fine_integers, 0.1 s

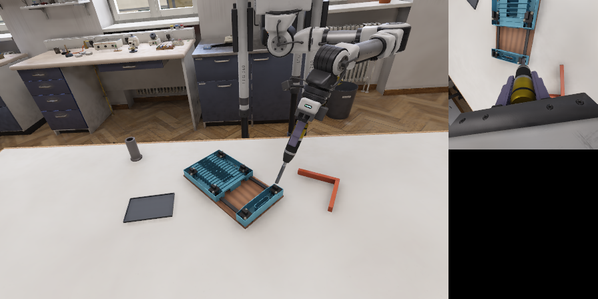R 687 -16 181, 23 -35 -91, -87 35 -35, 33. Base. Camera 1264 -155 573, -81 -9 -58, -5 100 -8
68708,-1600,18123,16566,-25803,6743,3340,0,0,0

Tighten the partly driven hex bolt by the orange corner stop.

70096,-2406,20210,16708,-26010,5407,2383,-6,-2,1
